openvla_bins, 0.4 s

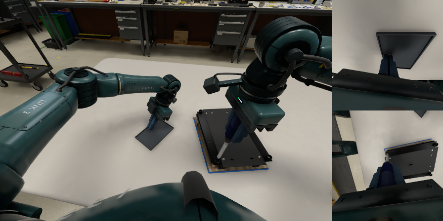R 170 54 343, 1 72 70, -9 -70 71, 29. L -68 69 609, -41 81 42, 56 59 -59, 2. Base. Head 10 45. Camera 1258, 0 -71 -71

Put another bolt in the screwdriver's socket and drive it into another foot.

128 128 128 128 128 128 0 128 128 128 128 128 128 1 128 128 128 128 128
